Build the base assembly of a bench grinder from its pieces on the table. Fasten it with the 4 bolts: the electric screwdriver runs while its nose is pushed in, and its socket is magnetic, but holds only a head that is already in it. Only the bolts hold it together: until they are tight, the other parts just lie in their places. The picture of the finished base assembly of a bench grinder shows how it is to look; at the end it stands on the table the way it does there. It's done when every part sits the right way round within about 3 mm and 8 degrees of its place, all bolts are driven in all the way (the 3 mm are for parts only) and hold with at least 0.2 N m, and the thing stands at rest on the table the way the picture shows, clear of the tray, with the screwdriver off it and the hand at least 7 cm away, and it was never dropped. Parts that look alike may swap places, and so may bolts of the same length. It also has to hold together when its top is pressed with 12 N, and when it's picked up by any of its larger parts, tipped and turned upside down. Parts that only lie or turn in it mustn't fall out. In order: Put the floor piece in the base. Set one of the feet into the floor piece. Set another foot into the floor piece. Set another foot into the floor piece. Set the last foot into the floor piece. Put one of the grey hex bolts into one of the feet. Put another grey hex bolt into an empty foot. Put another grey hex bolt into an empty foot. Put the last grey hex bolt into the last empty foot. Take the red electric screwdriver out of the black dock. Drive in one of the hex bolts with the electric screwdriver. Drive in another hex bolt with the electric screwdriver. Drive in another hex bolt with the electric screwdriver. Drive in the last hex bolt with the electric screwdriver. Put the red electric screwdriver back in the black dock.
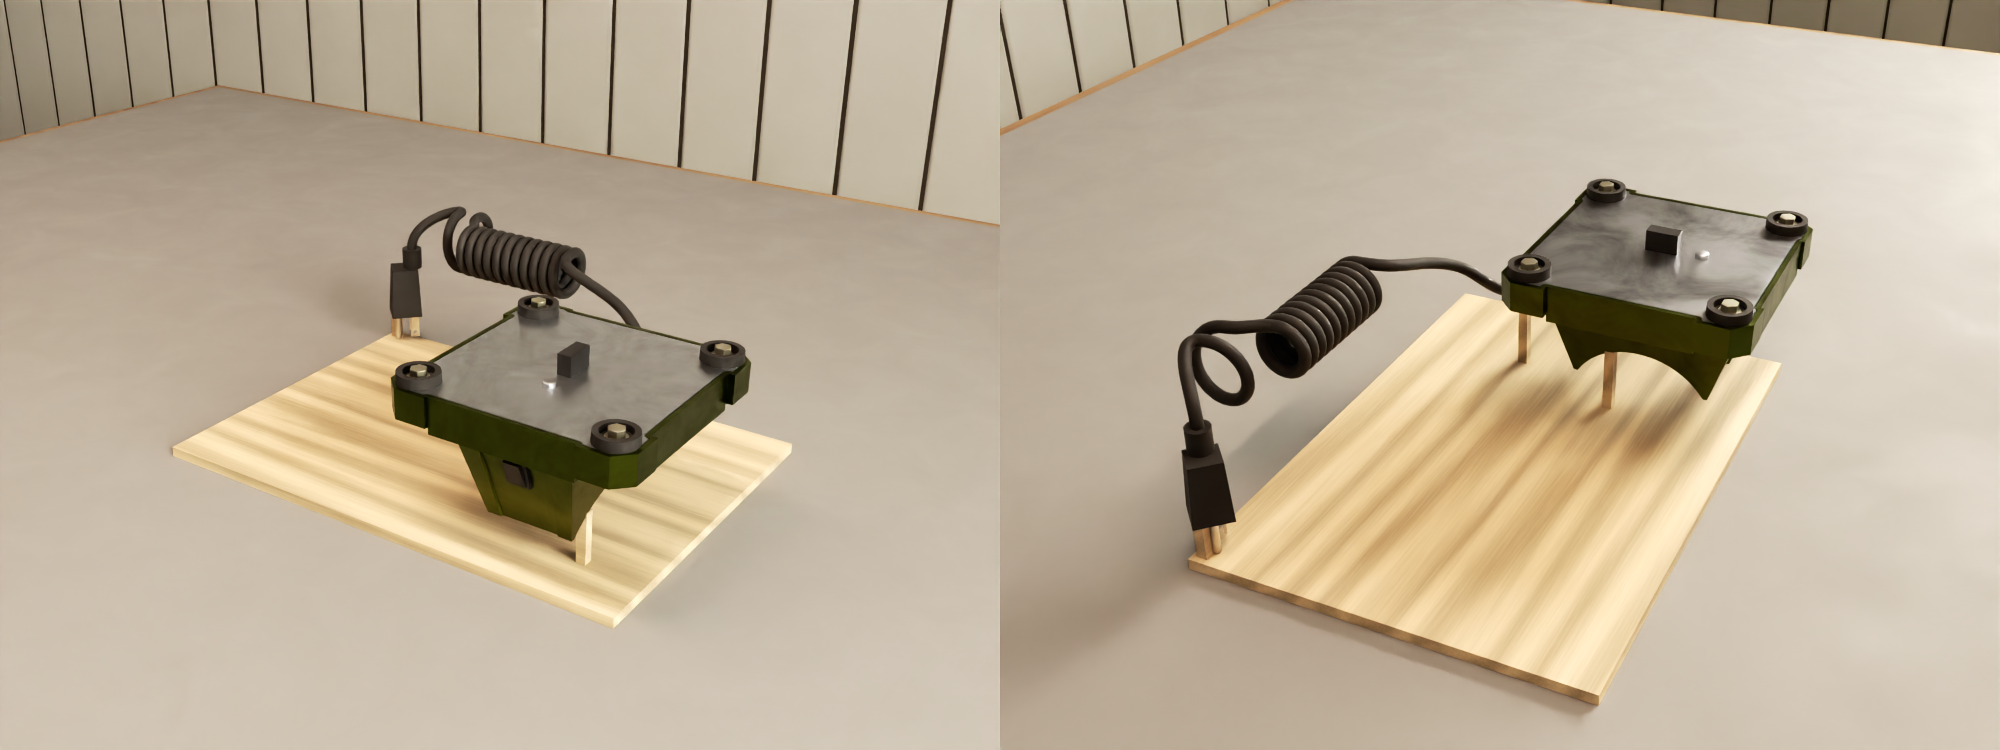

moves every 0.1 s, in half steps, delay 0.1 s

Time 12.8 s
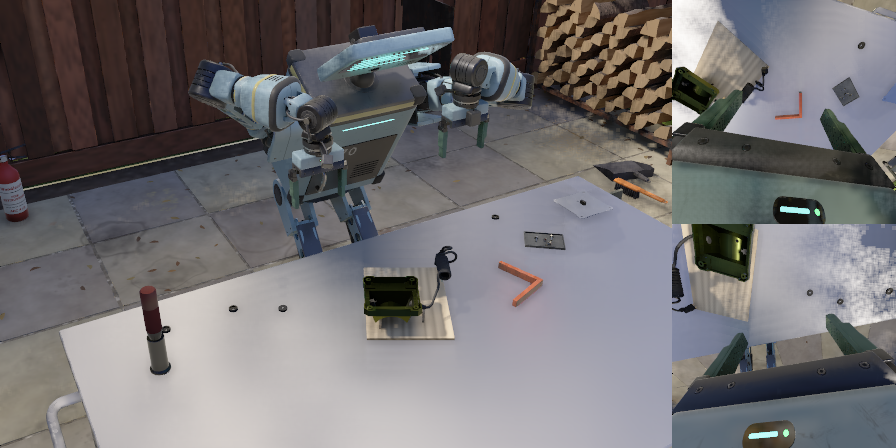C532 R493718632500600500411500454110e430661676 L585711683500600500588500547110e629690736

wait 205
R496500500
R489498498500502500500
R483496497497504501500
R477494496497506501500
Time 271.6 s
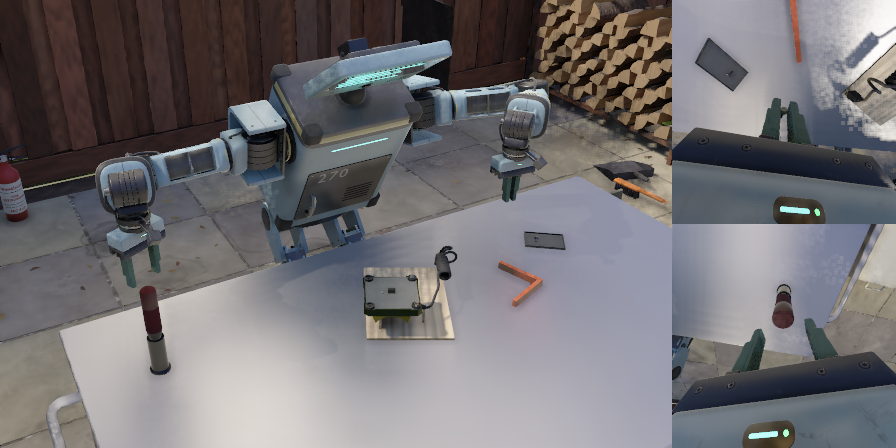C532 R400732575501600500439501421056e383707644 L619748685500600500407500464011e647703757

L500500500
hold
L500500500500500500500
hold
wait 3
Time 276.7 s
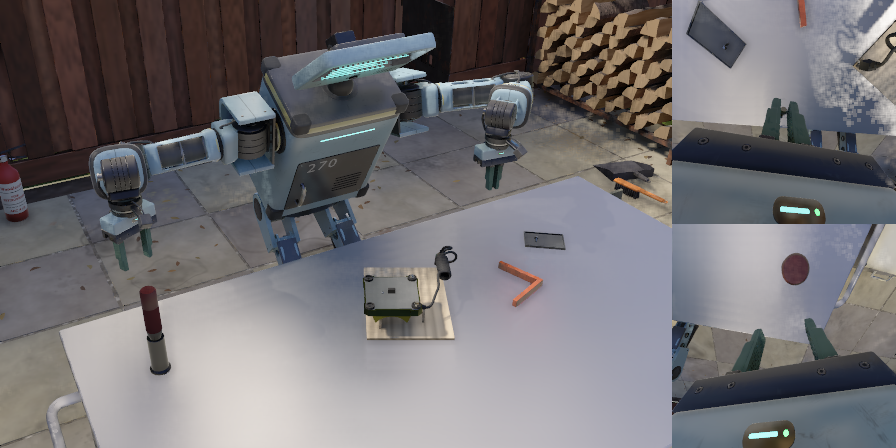C532 R392732591501600500439501421056e375707659 L611748701500600500406500466011e639703772

hold
hold
hold
hold
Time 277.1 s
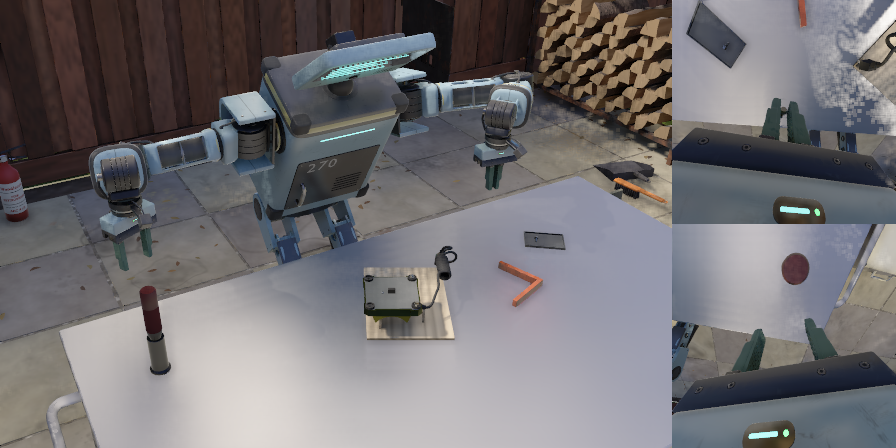C532 R392732591501600500439501421056e375707660 L612748701500600500406500466011e639703772

hold
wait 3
L492502493499502502500
L476504478495506504500
L457506463490512506500
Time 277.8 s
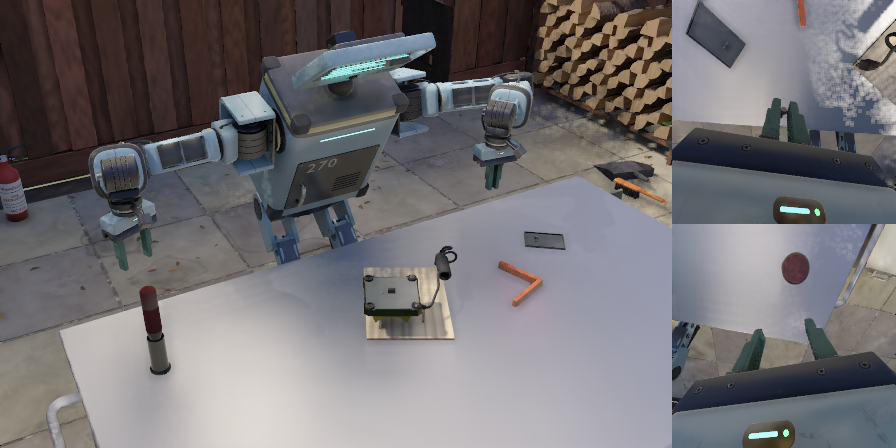C532 R392732591501600500439501421056e375707660 L610748700499600500406499467011e639703770

L439508450486518508500
L426508440483520509500
L421512434482520508500e497498438
Re500500500 L421512434479522508500
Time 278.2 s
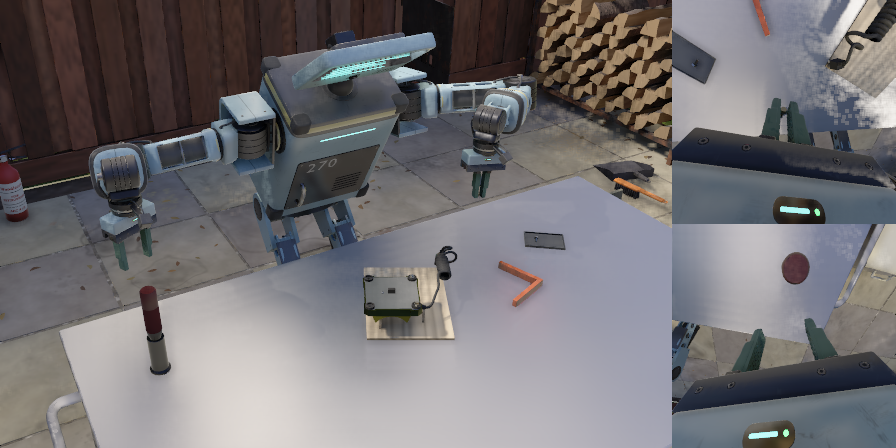C532 R392732591501600500439501421056e375707660 L599749690494599491403492478011e640703762

L421512434479522508500e492504435
Re501506498 L420512431479522508500
L420506431480522507500e485506431
L422506432478520506500
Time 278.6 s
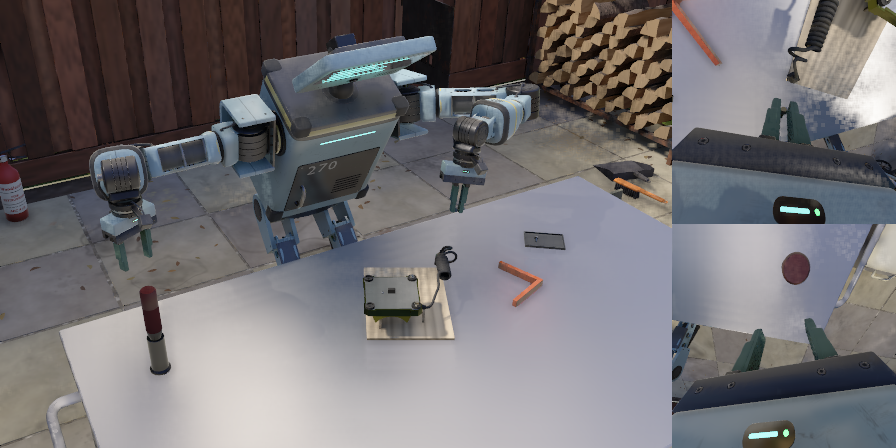C532 R392731591501600500439500421056e375707659 L579752673485596476401484499011e637704743

L422512435478520506500
L421506434476520505500
L423506433476520505500e471512436
L425508434477520503500
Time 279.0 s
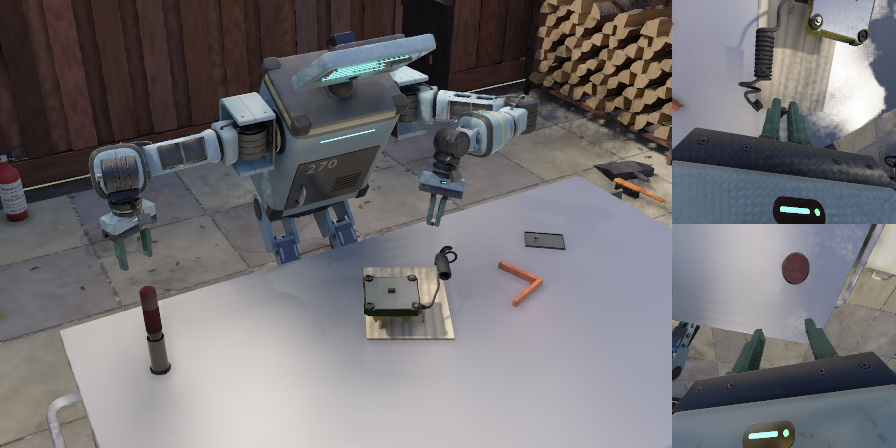C532 R392732591501600500439501421056e375707659 L564754661478591466403482515011e633707731

L424510436476518502500
L421510437476518502500
L425506434474518501500e458518442
L424506432474518501500
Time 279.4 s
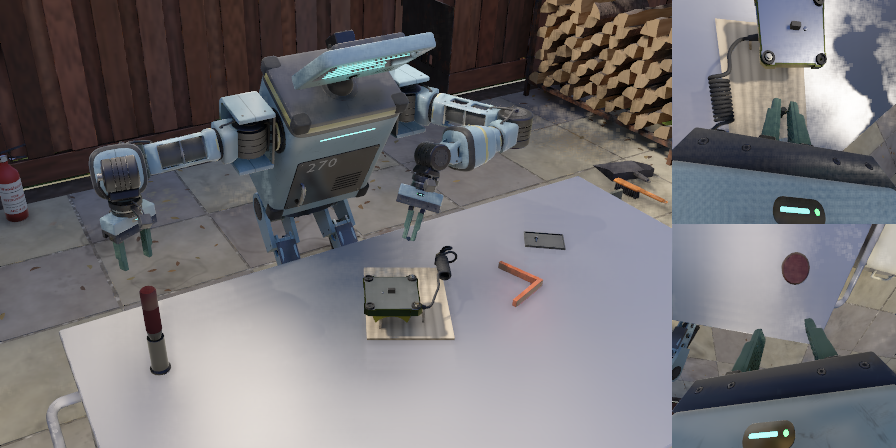C532 R392732591501600500439501421056e375706660 L547756646471584455406485531011e625711717

L423510433472518500500
L431514440473518498500
L441512451475516499500e463524464
L455514462481510500500
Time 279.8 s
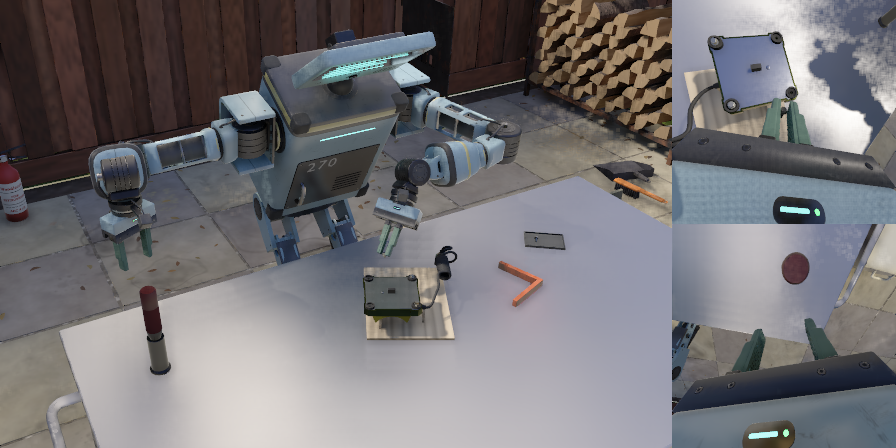C532 R392732591501600500439501421056e375707660 L529758631463573443413494548011e613717704

L467520469
L478522478
L488522488498500499500
L498516496
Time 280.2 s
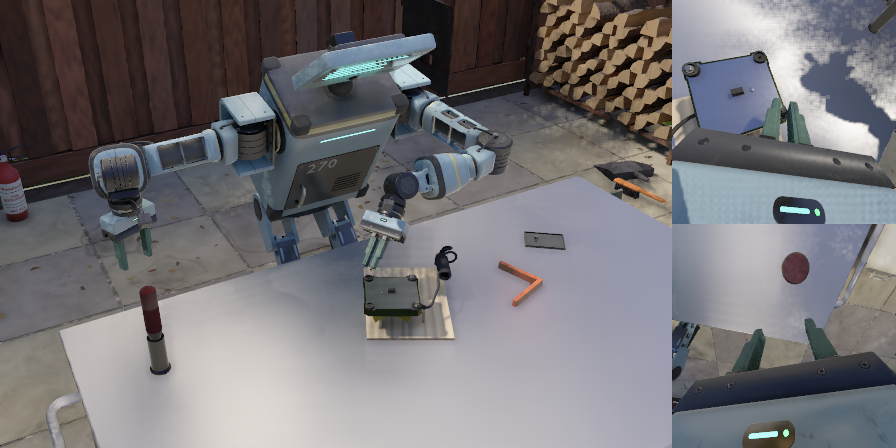C532 R392732591501600500439501421056e375707659 L522762625461570440414497551011e609720700

L500512500
hold
L499504502
hold
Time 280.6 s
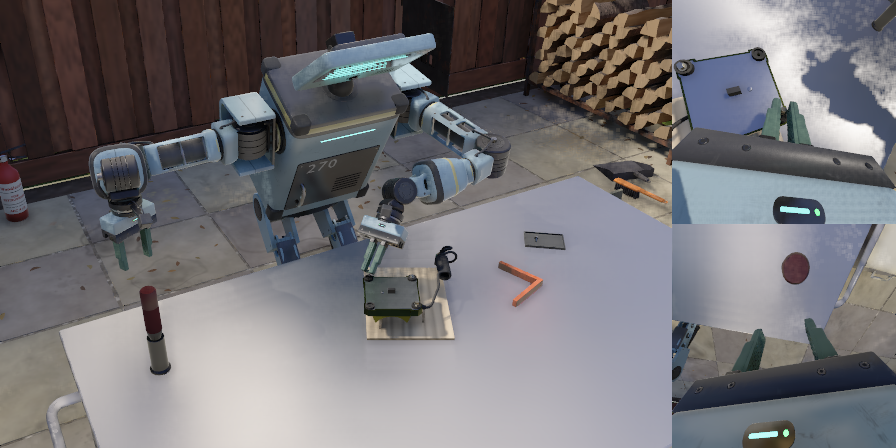C532 R392732591501600500439501421056e375707659 L522764625462570439414497551011e608722700

hold
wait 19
L500506500
L498510499
L498510499
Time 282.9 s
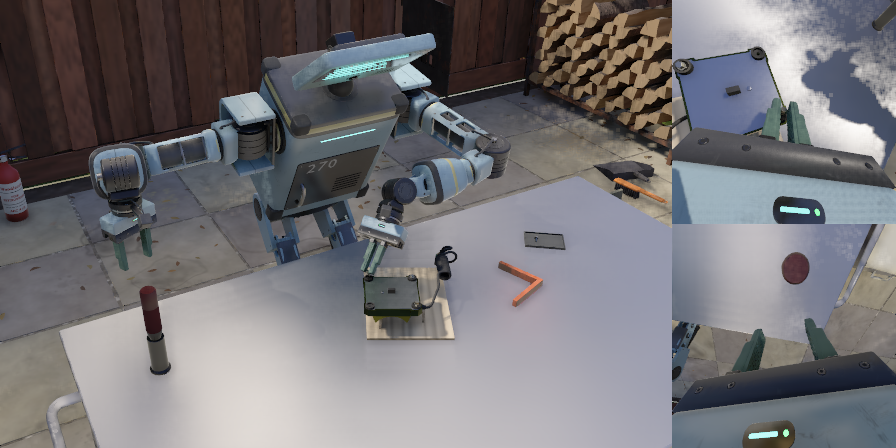C532 R392732591501600500439501421056e375707659 L522765625462570439414497551011e608723700

L498506499
L498504499
L498504499
hold
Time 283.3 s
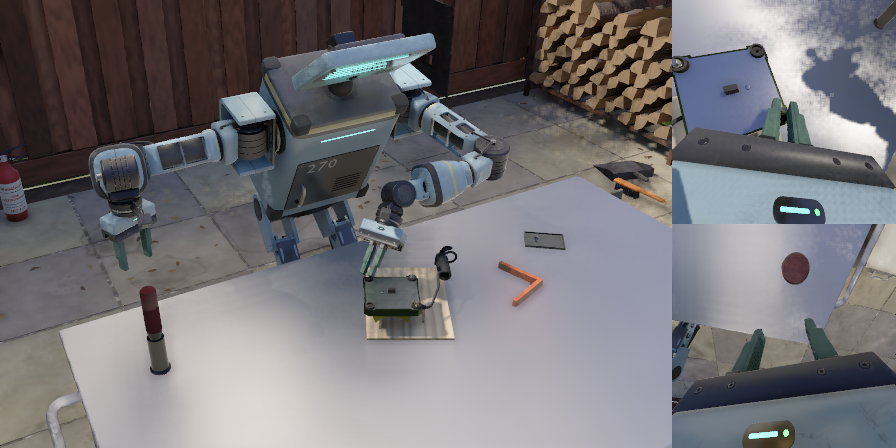C532 R392732591501600500439501421056e375707659 L521767625462570439414497551011e607724700

L499502497499500502500
L500502500488500509500
L503500502474500517500
L504498505466500522500e525566548
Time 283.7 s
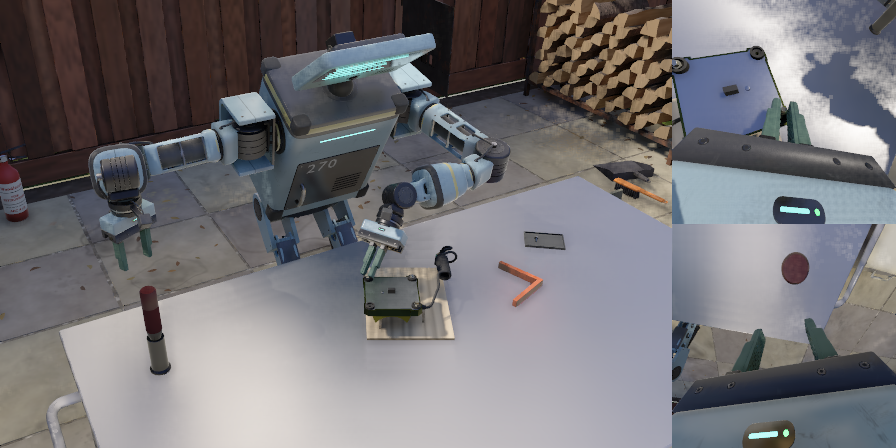C532 R392732591501600500439501421056e375707659 L521767625459564435414497551011e608726701

L504496505466500522500
L501496503469502521500e506592557
L500500504470502519500e493608563
L502500504481500512500e488580547
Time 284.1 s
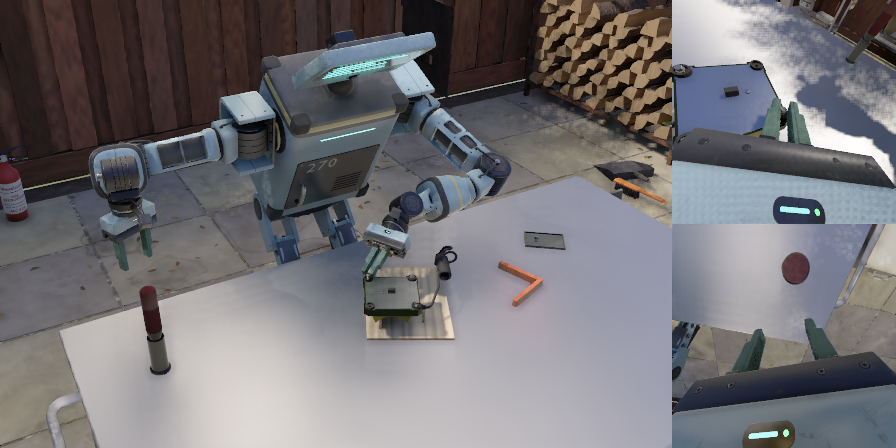C532 R392732591501600500439501421056e375706660 L522766626450540423415496553011e612743712

L506502501492498505500
L500500500e495516509
L497500501e491514507
L497500501
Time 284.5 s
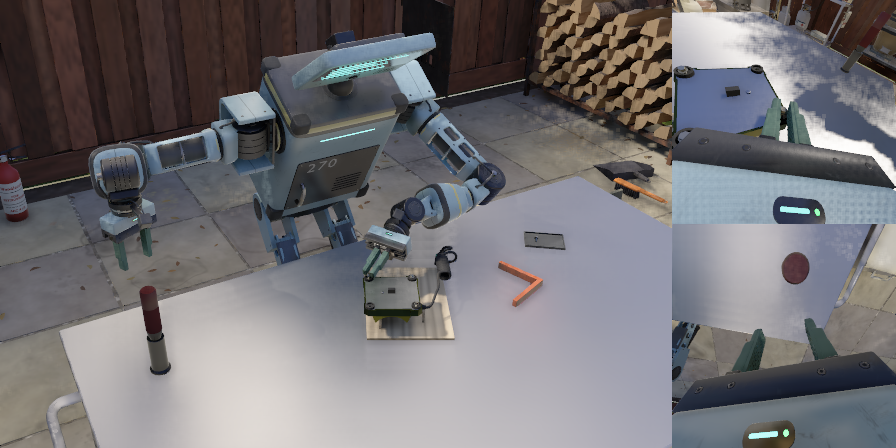C532 R392732591501600500439501421056e375707660 L522766626449533420415497552011e610754719

Le492514505
L501504498
L501504498e492514505
L500502500
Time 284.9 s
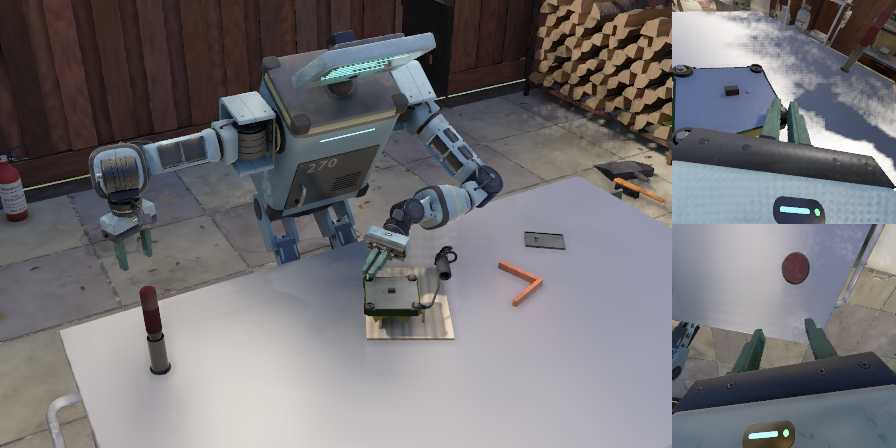C532 R392732591501600500439501421056e375707660 L522767626449533420415497553011e609757720

hold
L500500500
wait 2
L500500500500500500515
L500500500500500500507
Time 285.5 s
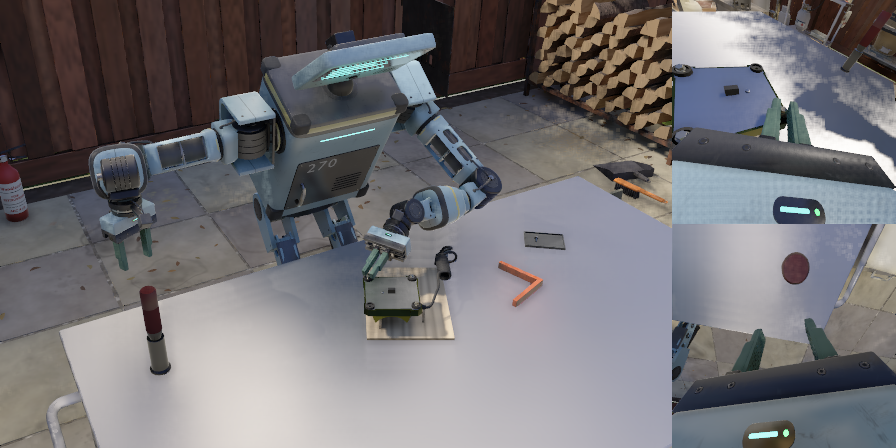C532 R392732591501600500439501421056e375707660 L522767626449533420415496552011e608758720

hold
hold
hold
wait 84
L500492500
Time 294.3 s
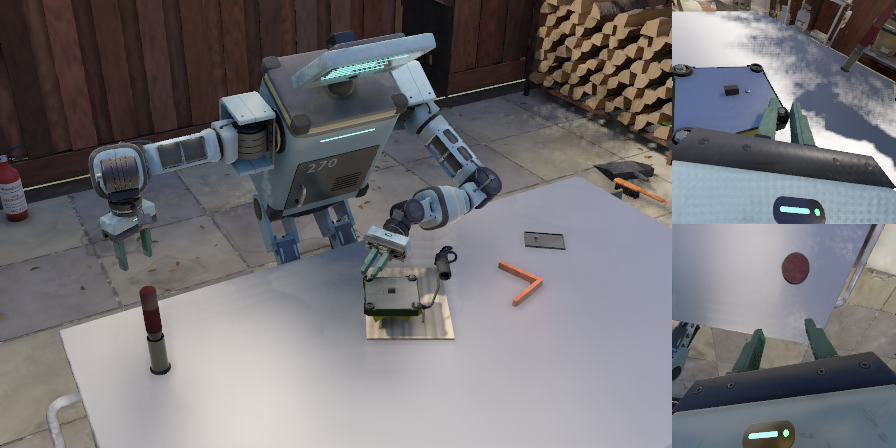C532 R392732591501600500439501421056e375707660 L522767626449533420415496553018e608758720

L500472500e498498496
L501456498e497496493
L501454498
L501464498
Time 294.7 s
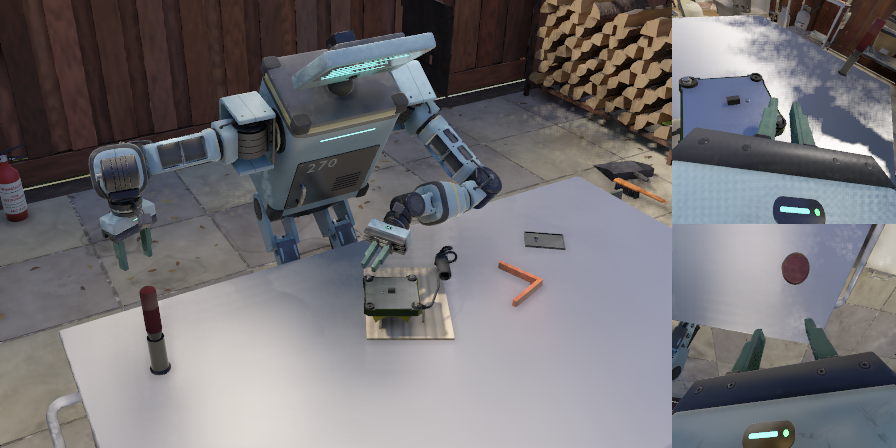C532 R392732591501600500439501421056e375707660 L522761626449533420415497552018e608757720

L500482500
hold
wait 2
L500500500
B500498500
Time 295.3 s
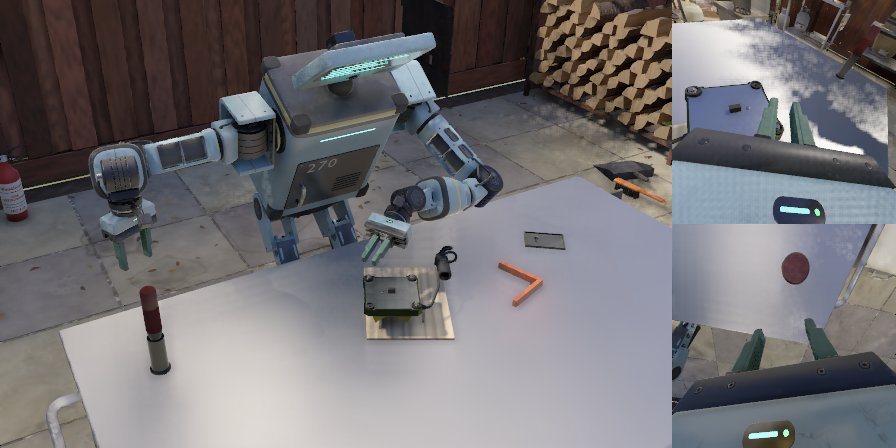C532 R392732591501600500439501421056e375707660 L522757626449533420415497553018e608755718

B500492500
B500484500
B500477500
B500473500
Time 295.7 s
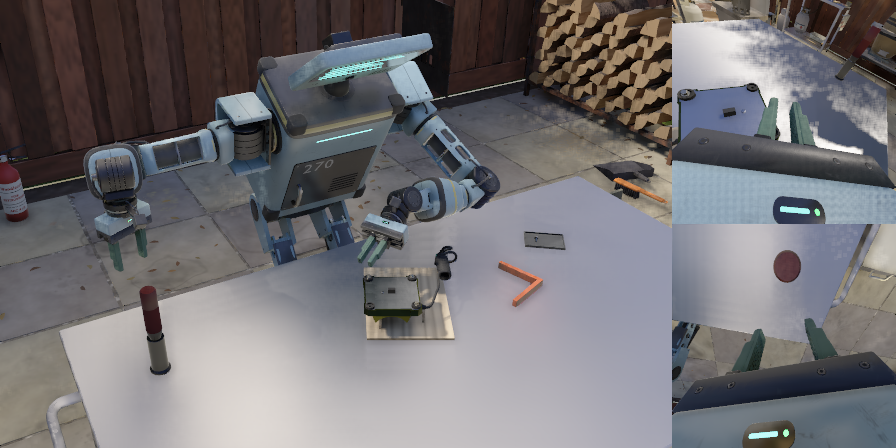C532 R389731589500600500439500421056e372707658 L519757624449533420415496553018e605755717

B500472500
B500475500
B500481500
B500490500
